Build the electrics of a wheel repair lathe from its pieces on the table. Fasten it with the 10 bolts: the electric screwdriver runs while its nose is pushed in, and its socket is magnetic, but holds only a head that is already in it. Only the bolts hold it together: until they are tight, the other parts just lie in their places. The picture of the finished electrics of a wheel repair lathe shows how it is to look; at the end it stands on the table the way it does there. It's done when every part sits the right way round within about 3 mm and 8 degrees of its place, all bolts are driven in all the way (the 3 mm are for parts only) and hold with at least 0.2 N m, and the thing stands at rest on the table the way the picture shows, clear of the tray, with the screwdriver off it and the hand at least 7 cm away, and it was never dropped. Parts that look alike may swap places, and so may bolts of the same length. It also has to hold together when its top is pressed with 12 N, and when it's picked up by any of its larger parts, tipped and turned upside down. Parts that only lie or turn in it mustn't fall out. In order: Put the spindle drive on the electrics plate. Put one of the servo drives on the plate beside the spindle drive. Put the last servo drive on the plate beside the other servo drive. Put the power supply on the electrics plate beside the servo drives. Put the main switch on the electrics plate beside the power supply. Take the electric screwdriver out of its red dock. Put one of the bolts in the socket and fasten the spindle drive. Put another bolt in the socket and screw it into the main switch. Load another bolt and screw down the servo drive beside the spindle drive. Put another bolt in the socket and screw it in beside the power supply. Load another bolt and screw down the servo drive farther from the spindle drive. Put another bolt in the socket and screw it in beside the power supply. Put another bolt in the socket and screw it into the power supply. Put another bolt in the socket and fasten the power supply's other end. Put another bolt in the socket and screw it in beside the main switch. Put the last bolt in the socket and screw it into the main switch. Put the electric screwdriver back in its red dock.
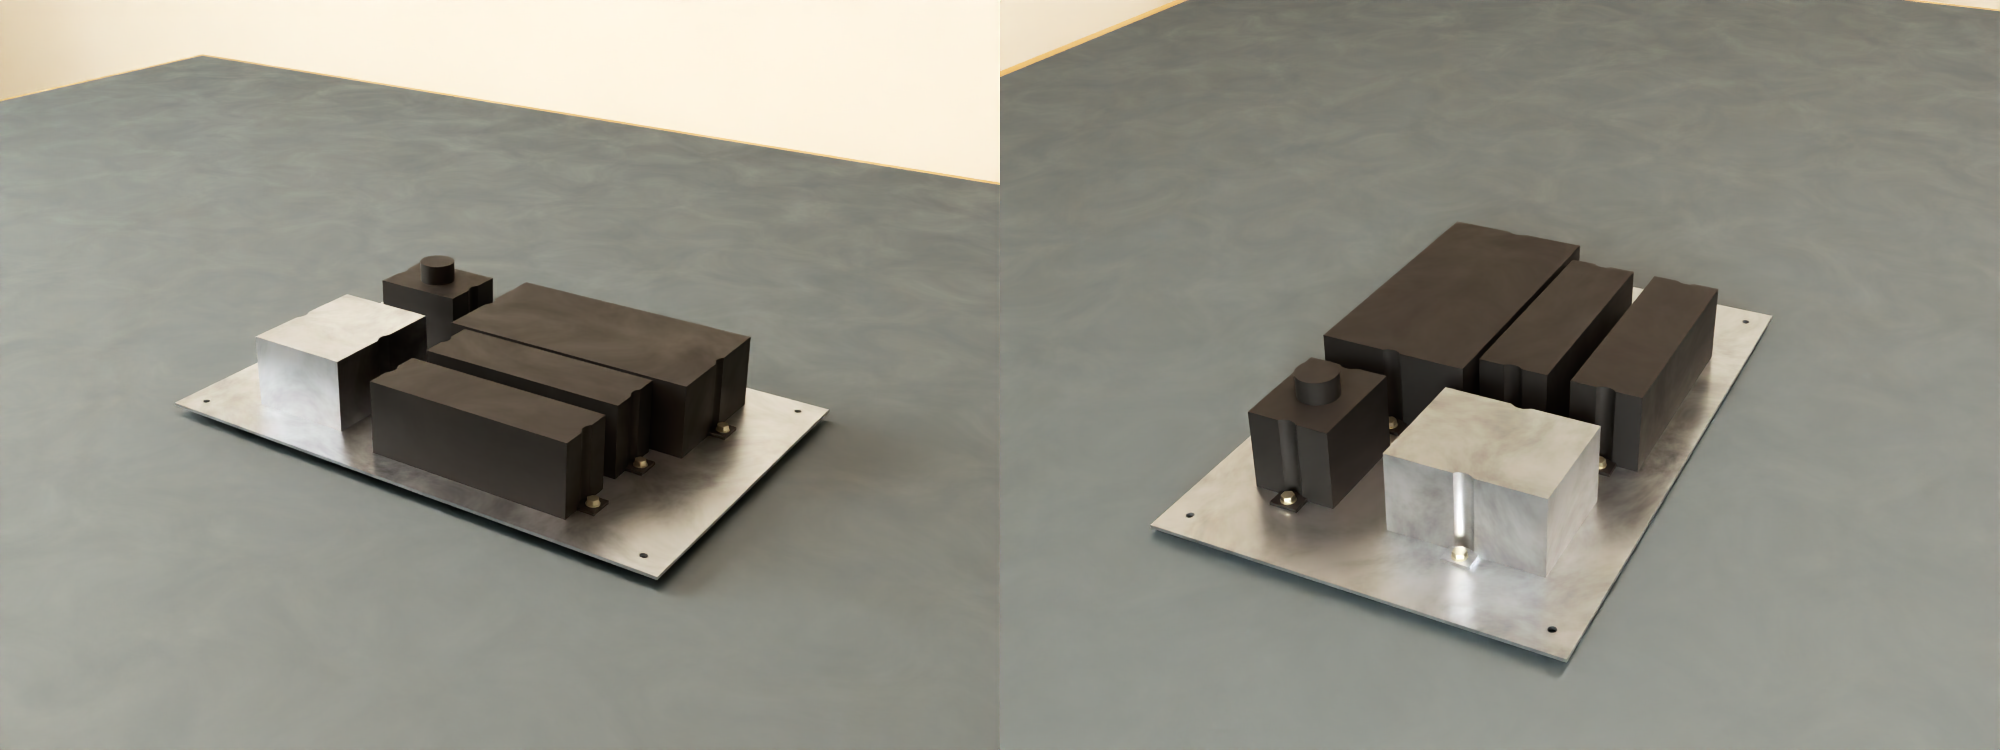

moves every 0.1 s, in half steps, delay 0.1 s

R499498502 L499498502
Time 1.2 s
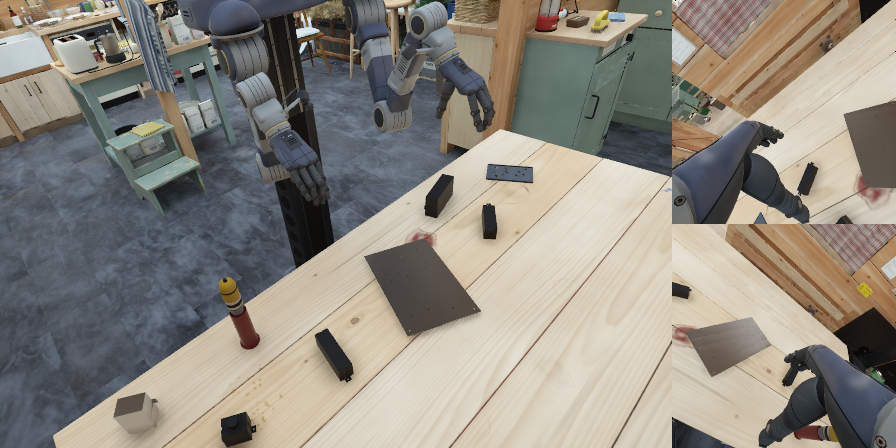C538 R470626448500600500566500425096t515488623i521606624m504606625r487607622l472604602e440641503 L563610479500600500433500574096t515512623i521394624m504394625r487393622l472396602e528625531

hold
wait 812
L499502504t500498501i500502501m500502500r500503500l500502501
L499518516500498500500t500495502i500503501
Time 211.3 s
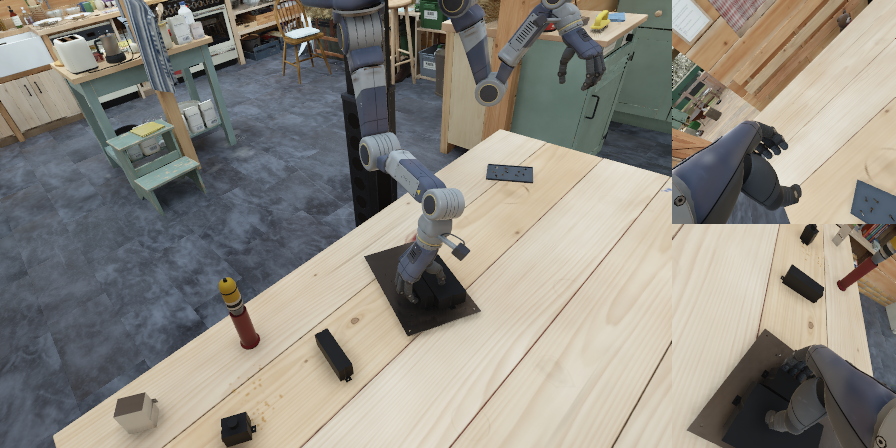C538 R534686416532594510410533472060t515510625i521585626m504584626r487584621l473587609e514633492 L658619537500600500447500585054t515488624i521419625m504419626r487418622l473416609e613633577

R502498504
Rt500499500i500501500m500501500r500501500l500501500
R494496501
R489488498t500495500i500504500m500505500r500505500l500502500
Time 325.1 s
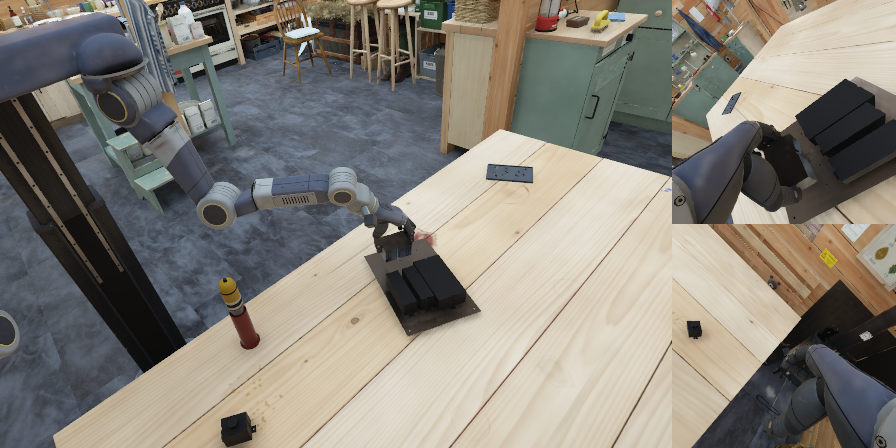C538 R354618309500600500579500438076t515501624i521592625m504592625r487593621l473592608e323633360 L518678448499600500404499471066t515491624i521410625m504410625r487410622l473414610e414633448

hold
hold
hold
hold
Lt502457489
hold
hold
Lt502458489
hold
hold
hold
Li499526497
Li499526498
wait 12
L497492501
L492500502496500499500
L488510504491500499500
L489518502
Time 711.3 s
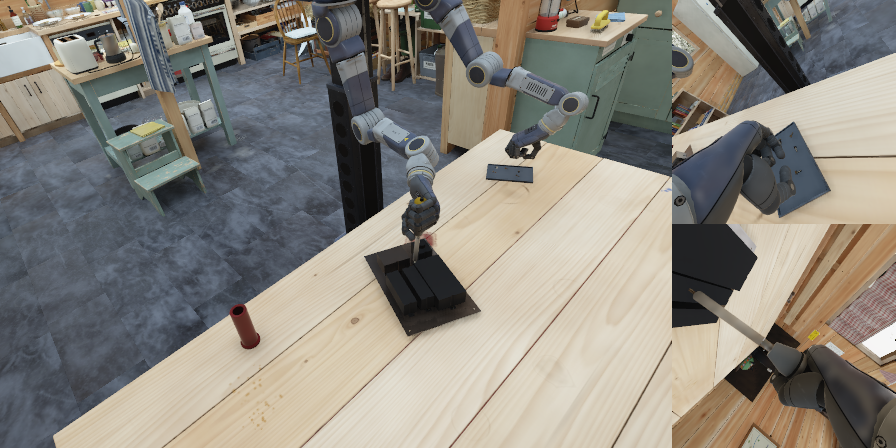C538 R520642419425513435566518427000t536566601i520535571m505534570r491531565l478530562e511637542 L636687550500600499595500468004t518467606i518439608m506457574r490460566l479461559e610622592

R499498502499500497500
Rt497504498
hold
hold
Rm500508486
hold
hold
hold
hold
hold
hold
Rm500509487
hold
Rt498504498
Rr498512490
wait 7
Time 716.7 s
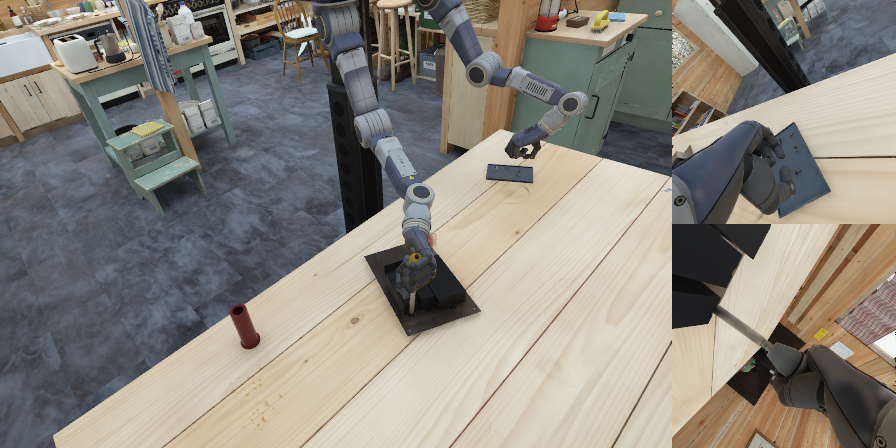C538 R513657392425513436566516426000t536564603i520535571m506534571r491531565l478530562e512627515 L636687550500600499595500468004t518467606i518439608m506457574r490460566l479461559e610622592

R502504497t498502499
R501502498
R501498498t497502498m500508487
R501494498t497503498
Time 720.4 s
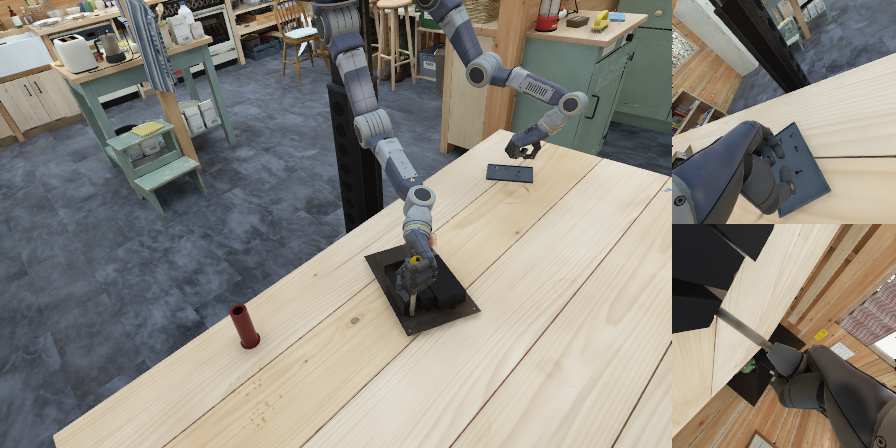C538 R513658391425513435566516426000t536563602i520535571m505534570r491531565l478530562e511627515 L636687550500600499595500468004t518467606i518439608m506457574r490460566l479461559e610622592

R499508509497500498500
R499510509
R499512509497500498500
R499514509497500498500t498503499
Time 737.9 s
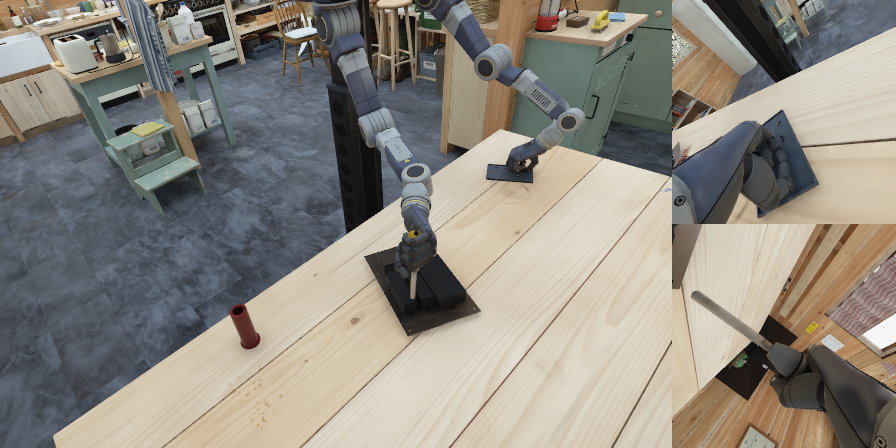C538 R513642392425511435566511426000t535564603i519535571m505534570r491531565l478531562e515629520 L637700549500600500594500467000t518461606i519448607m507456566r490458558l478459553e615614585

Lt501492496i502508495
Rt498505497 Lt502486492i503514491
Rt498506497 Lt503483489i504516488m500499499r500499499l500500499
Lm500499498r500499498
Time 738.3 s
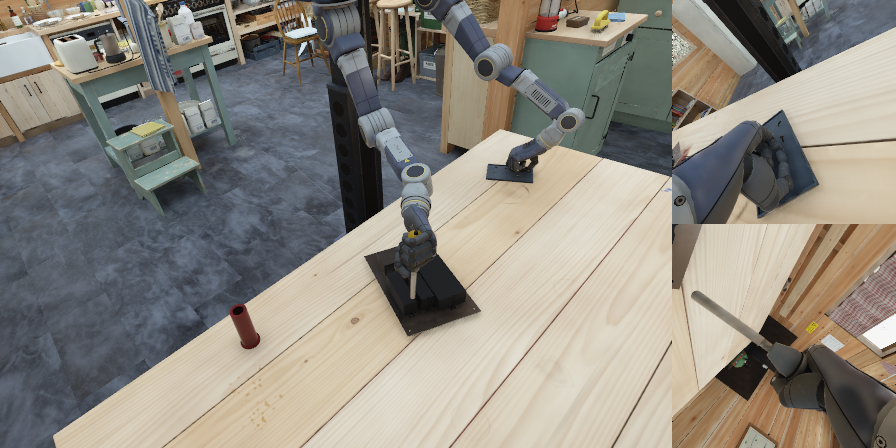C538 R513642392425511435566511426000t535564602i519535571m505534570r491531565l478531562e515629520 L637700549500600500594500467000t518461606i519448608m507456565r490458558l478459553e615614585

Ri502508484m501508487 L499498504i504517487
Rt497506496 Lm500500498l500499499
Rl501509488 Lt502483489
Rt499503498 L498498503r500499499
Rt499501499r498511490
Rm500509487
Rt499502499
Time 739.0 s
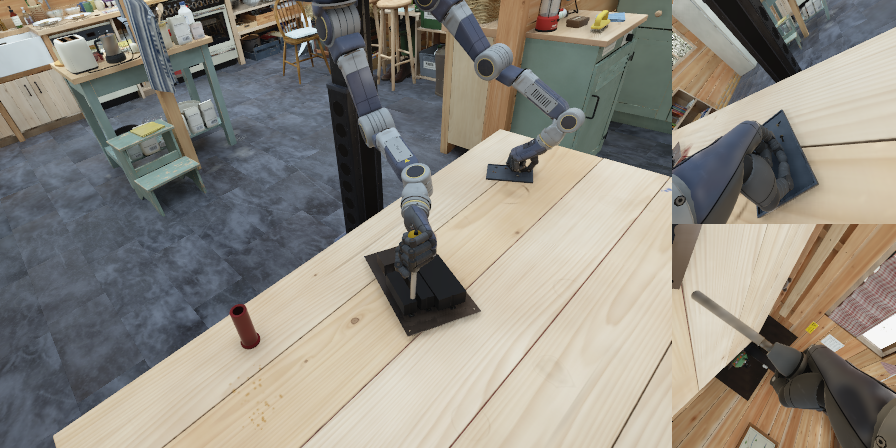C538 R513642392425511435566511426000t536563603i520535571m505534570r491531565l478530561e515629520 L637700549500600500594500467000t518461606i519448608m507455563r490457556l478458551e615614585

hold
Rm499508487
Rr499511490
hold
L498496506
L498492506
Ri501508484l501510489 L499486504
L499480504e493506500
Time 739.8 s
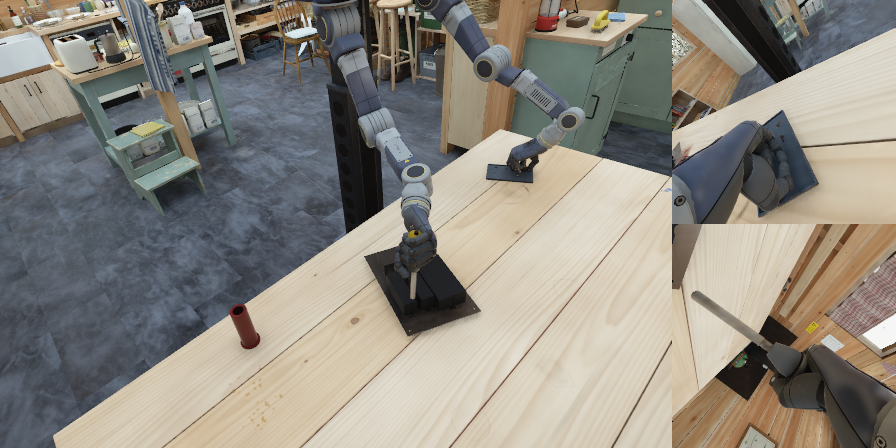C538 R513642392425511435566511426000t536563603i520535571m505534570r491531565l478530561e515629520 L637698549500600500594500467000t518461606i519448608m507455563r490457556l478458551e614616586

L498470503
L495470504
Rt498503499 L497482505
Rt498504498 Li504517486
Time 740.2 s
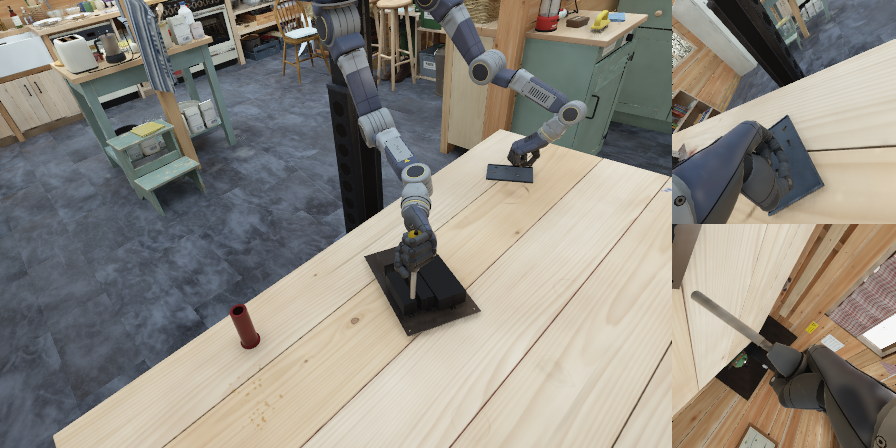C538 R513642392425511435566511426000t536563603i520535571m505534570r491531565l478530562e515628520 L637693549500600499594500467000t518461606i519448608m507455563r490457556l478458551e611619588

hold
Rt497505498
hold
Rt497505497 Lt502483490
hold
Rt497506496
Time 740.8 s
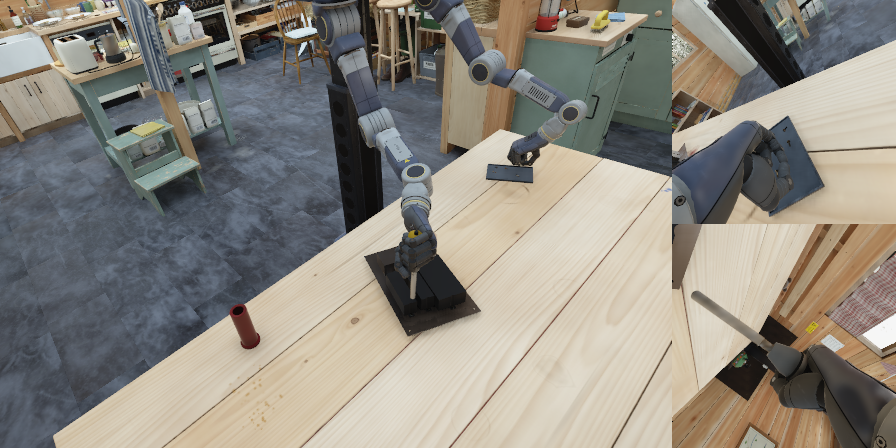C538 R513642392425511435566511426000t535564602i519535571m505534570r491531565l478530562e515628520 L637693549500600500594500467000t518460606i519448608m507455563r490457556l478458551e611619588

Ri502508484
Rm500509487l502510488
R506496506501498498500 L499494502
R523494520503490495500t499503499 L497478501
R541492536507480493500t500502499 L494464498499498502500
R553488547508474491500e513518546 L485464490492496502500
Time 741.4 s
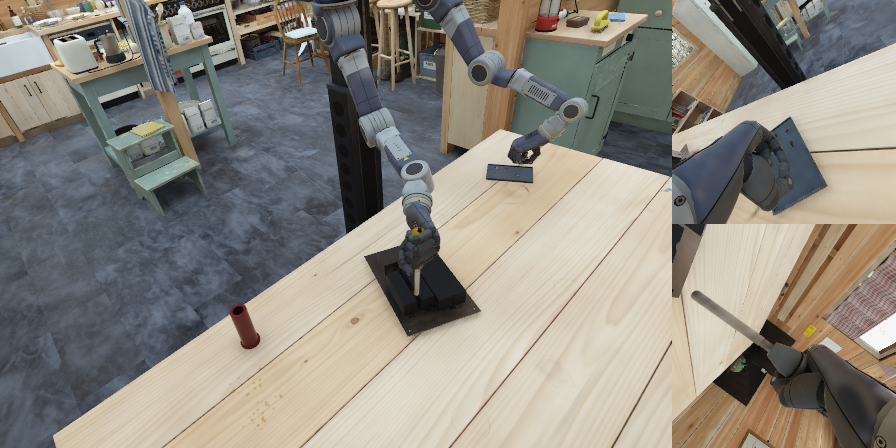C538 R518642395431515429572511432000t535563603i520535571m505534570r491531565l478530562e516631525 L637689548500600499595500467000t518460606i519448608m507455563r490457556l478458551e610620589

R560486551508472488500t499502499 L477470480483492501500
R565490554509470487500 L473476475474490500500
R567494555510468488500 L471482474469488499500
R568496557512466489500 L468486472468488501500
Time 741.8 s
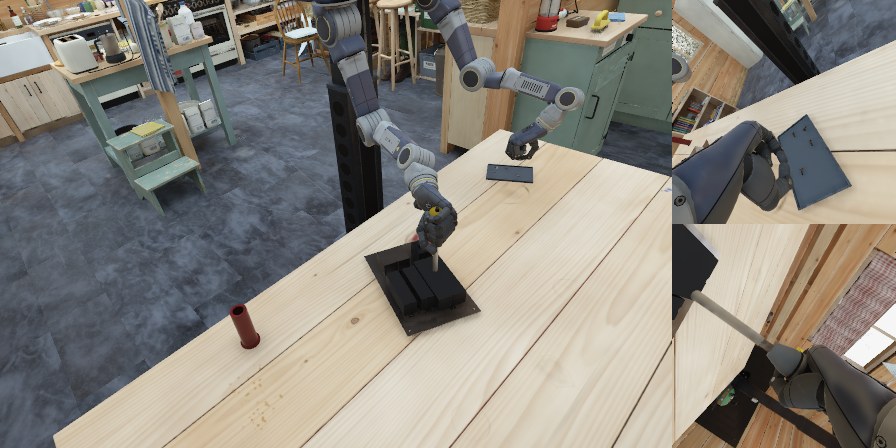C538 R533641406450525417587508451000t536563603i520535571m505534570r491531565l478530562e511635533 L631684542501598482597495475000t518460606i519448608m507455563r490457556l478458551e603627594

R568494557512466489500 L468488469468488501500
R567492555512466486500r499511490 L467490466467486500500
R567490555512466486500 L467490466467486500500
R567490555510468488500 L466488468467488500500i504517485
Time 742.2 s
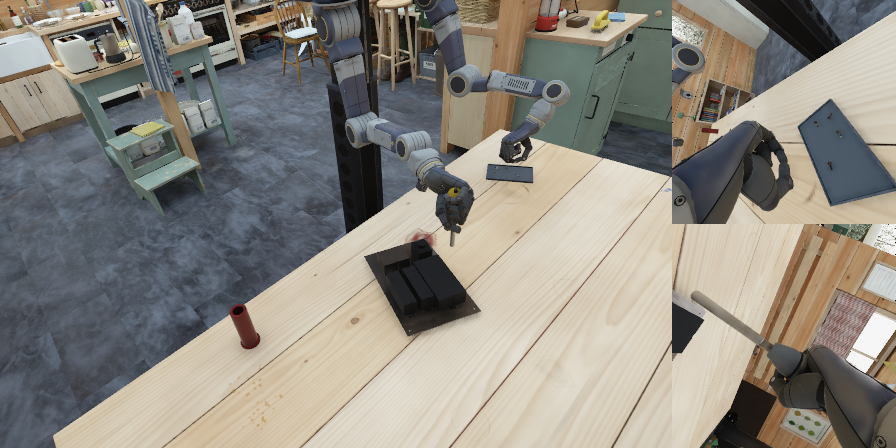C538 R549639418476535409597502475000t536563603i520535571m505534570r491531565l478530562e504638537 L624681534504591459599490486000t518460606i519448608m507455563r490457556l478458551e594633600

R568492554512468489500l501510489 L464486467467488500500
R566492553513466487500 L464488464467486500500
R565492554512466486500 L464492464467486500500
R565496554510466488500 L465492465467488500500
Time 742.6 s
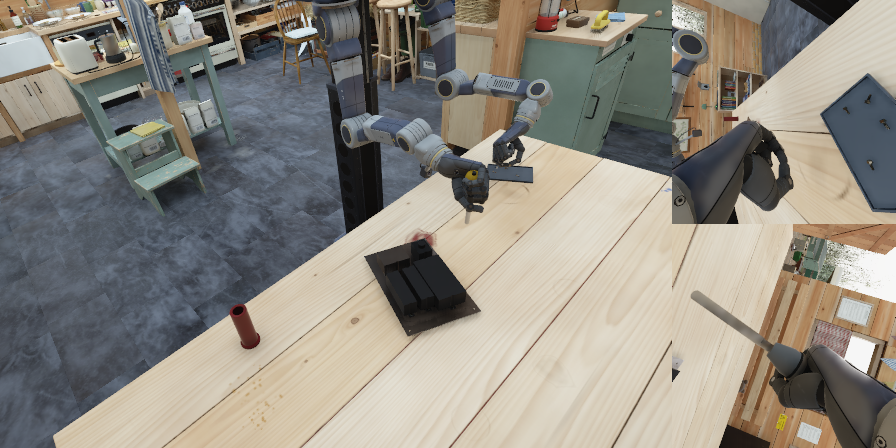C538 R565638429502542409600494499000t536563603i520535571m505534570r491531565l478531562e502638538 L617679525509578438599488499000t518460606i519448608m507455563r490457556l478458551e586637607

R568496554512466489500 L466492464467488500500
R569494552512466489500 L465492463467488500500
R569492552512466489500 L465490465467488500500
R569492552513468487500i501508484 L469490470471488500500t502484490
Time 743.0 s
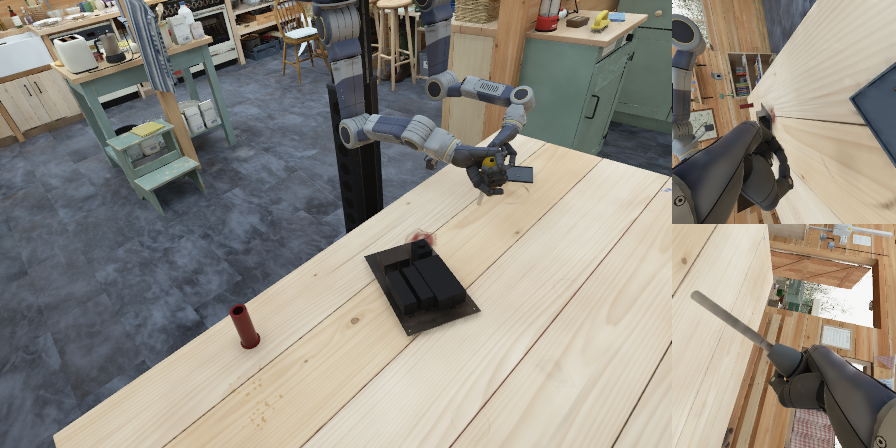C538 R581638441528548417596485524000t536563603i520535571m505534570r491531565l478531562e501638536 L610676516516561423599489511000t518460606i519448608m507455563r490457556l478458551e579640613

R566492553512468486500 L475492476476490501500
R566492553510466488500 L480496482481494500500
R569490552510466488500 L486496488486496500500
R568490549510466488500t498503498 L488496492490496501500
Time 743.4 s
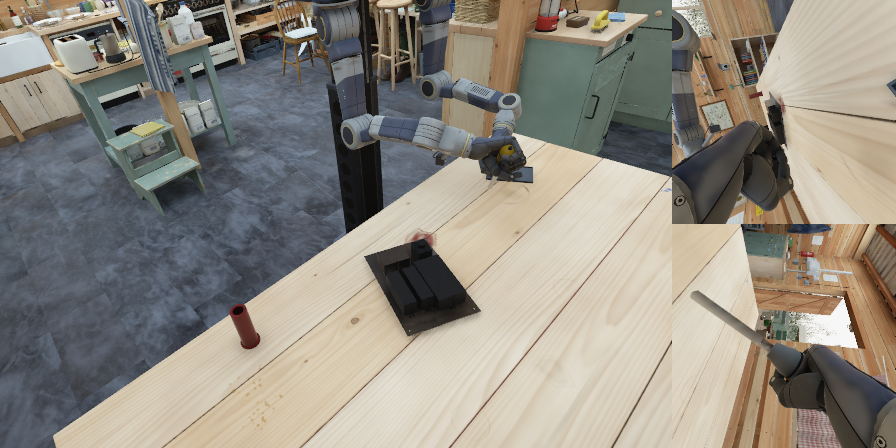C538 R595636451549550428587475543000t536563603i520535571m505534570r491531565l478531562e503637534 L606675511520550416598491518000t518460606i519448608m507455563r490457556l478458551e576640617

R565492550512466489500t498504498 L492498495493498500500
R563492550512466489500t497504498 L495498497496498499500
R558496550510468488500t497504497
R550502547509470489500t498504498 L497498501498500499500
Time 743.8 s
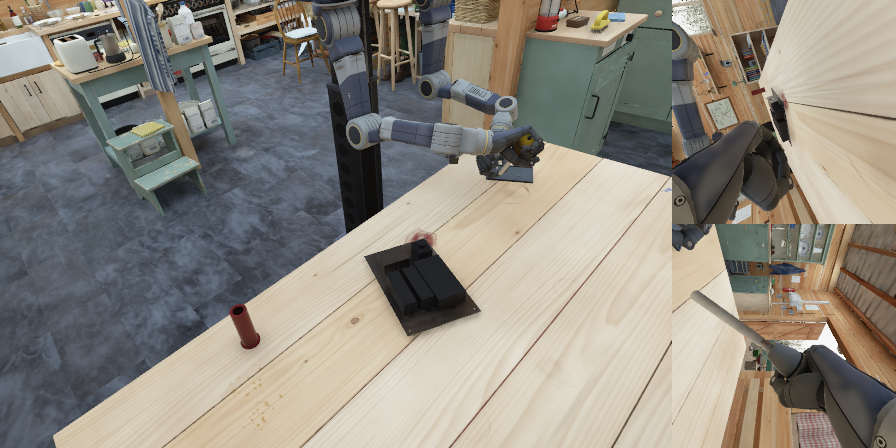C538 R612635464572549450569462562000t535563603i519535571m505534570r491531565l478531562e508634527 L604674510522547414598492520000t518460606i519448608m507455563r490457556l478458551e575640618

R541510543507476493500t499502499 L499498502
R526520541505486496500
R511530538
R501532532
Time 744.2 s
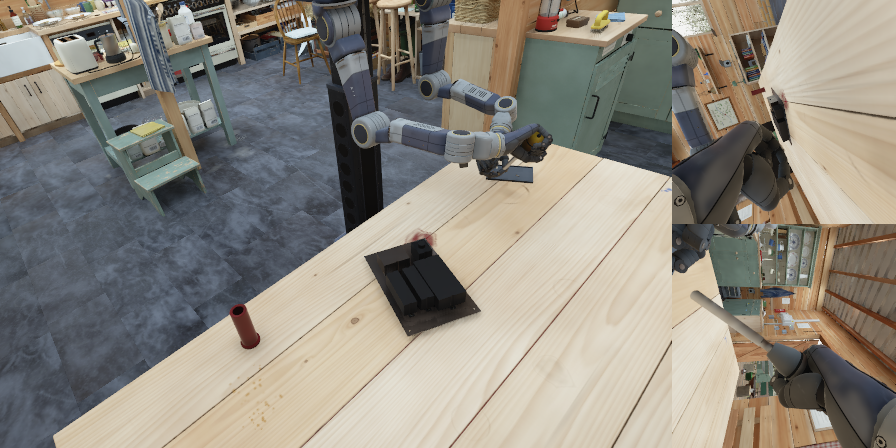C538 R619640472579547460560458568000t535563603i519535571m505534570r491531565l478531562e511633527 L605674510522546414598492520000t518460606i519448608m507455563r490457556l478458551e575640619

R497526527
R496520521
R496514517
R498508513i502508484
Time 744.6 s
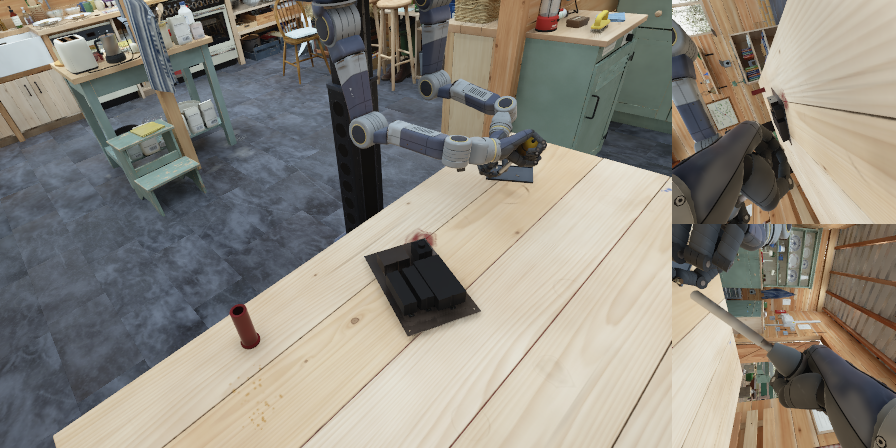C538 R618645477579547460560458568000t535563603i519535571m505534570r491531565l478531562e509635531 L604674510522546414598492520000t518460606i519448608m507455563r490457556l478458551e575640619

R499504509
R498502506501500503500
R499502504 Li504518485
Lt502484491
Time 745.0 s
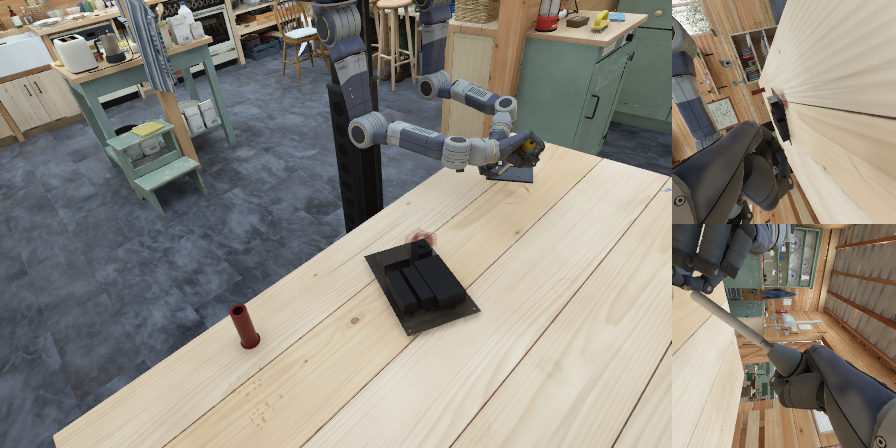C538 R619646478578548460560458568000t536563603i520535571m505534570r491531565l478531562e509635531 L604674510522546414598492520000t518460606i519448608m507455563r490457556l478458551e575640619

hold
hold
hold
Lt502484490
hold
hold
hold
Li504517484
hold
Rl500509489
Ri501508484
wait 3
Rl501510489
Rt498503498
Rt498504498l502510489
hold
Rt498505498
Rm501508486
Rt497505497
Ri502508484
Rt497506497 Li504518484
Rt499503498
Rt499502499
Rm500509487
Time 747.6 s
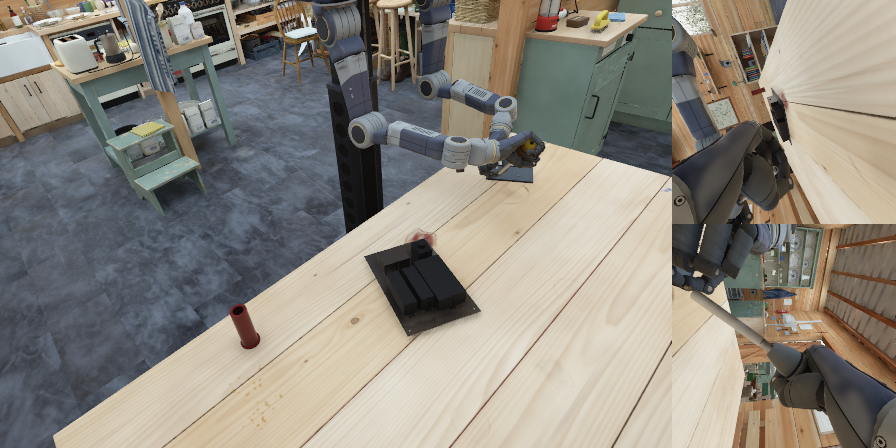C538 R619646478578548460560458568000t536563603i520535571m506534570r491531565l478531561e509635531 L604674510522546414598492520000t518461607i519449608m507455563r490457556l478458551e575640619

Rt499502499 Lt501484491
hold
hold
hold
Rm499509487
hold
hold
hold
Lt502484491
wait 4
Ri501508484m500509487
hold
Li504518483
R498500503
R497504508t498503498
R498506511t498504498
R497506508t497504498
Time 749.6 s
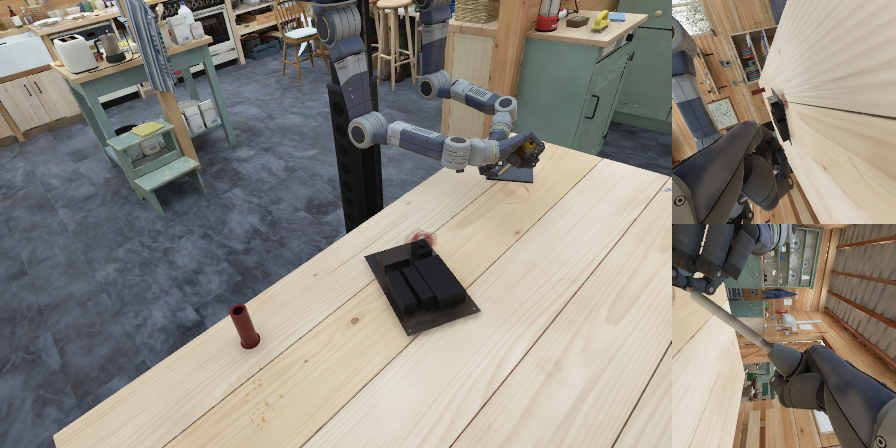C538 R619647479578548460560458568000t536563603i520535571m505534570r491531565l478531561e509635532 L604674510522546414598492520000t518461607i519449608m507455563r490457556l478458551e575640619

R498504506
Rt497504498 L499496502
R501500506t499503499 L499498502
R503502507t499502499
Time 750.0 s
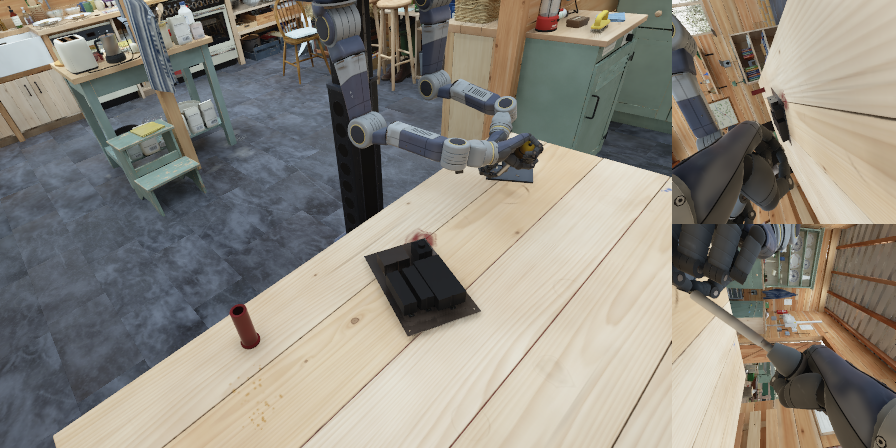C538 R618648479578548460560458568000t535563603i519535571m505534570r491531565l478531562e508636532 L604674510522546414598492520000t518461607i519449608m507455563r490457556l478458551e575640619

L499496502
R501500506
R501500506
hold
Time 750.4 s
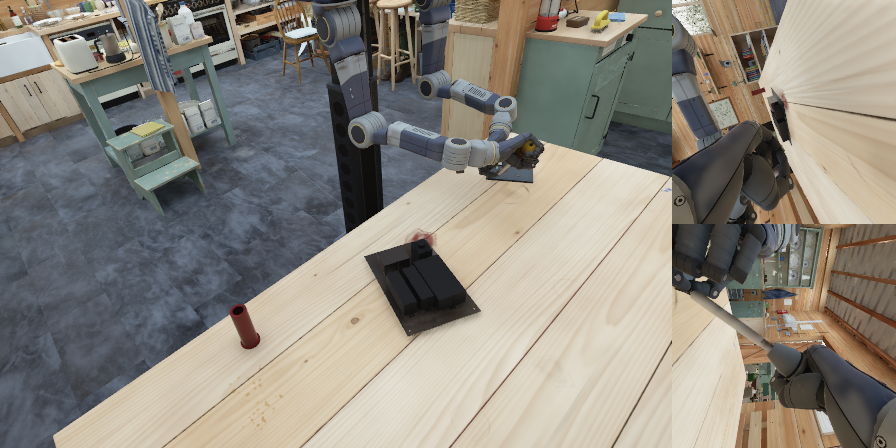C538 R619649480578548461560458568000t535563603i519535571m505534570r491531565l478531562e509636532 L604674510522546414598492520000t518461607i519449608m507455563r490457556l478458551e575640619

L498496499
R497498505t499503498
R495496504t498504498m501509487
R494496506
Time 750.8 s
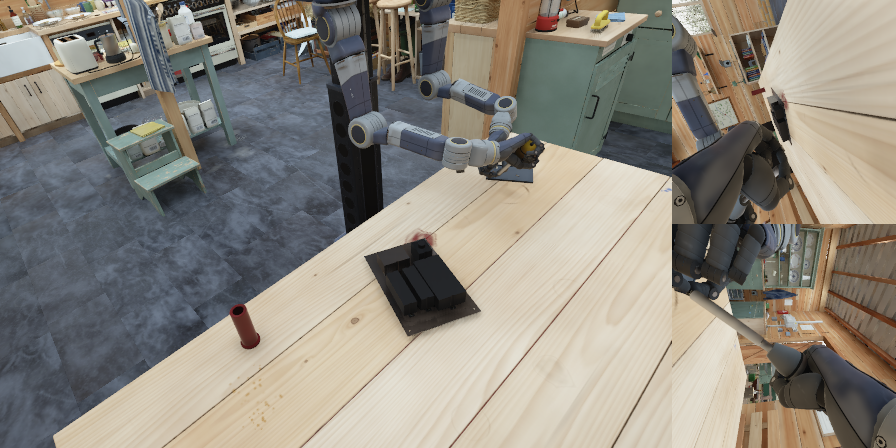C538 R619649480578548461560458568000t535563603i519535571m505534570r491531565l478531561e509636532 L604674510522546414598492520000t518461607i519449608m507455563r490457556l478458551e575640619

R494496506t498504498
R496496507t499503499i502508484
Rt499502499m500509487
hold
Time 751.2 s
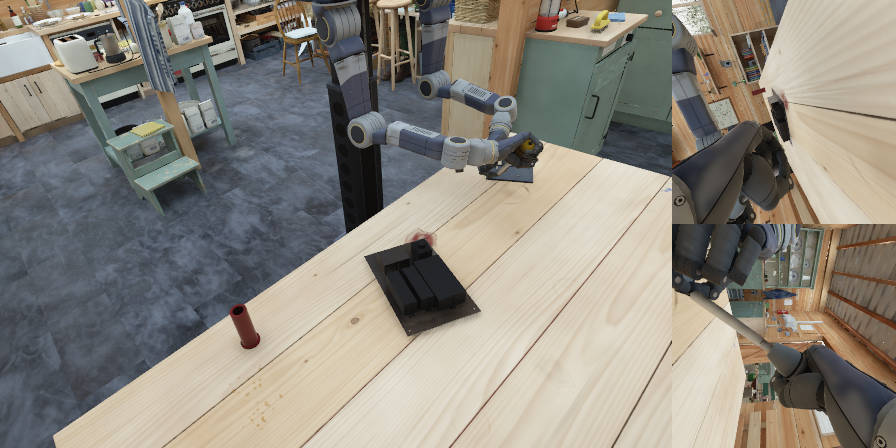C538 R619648481578548460560458568000t536563603i520535571m506534570r491531565l478531561e508636533 L604674510522546414598492520000t518461607i519449608m507455563r490457556l478458551e575640619

hold
hold
hold
Lt501485492
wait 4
Rm499509487
Rl502510488
hold
L500498500509500501500
L500496500521500501500
L499494497528500501500
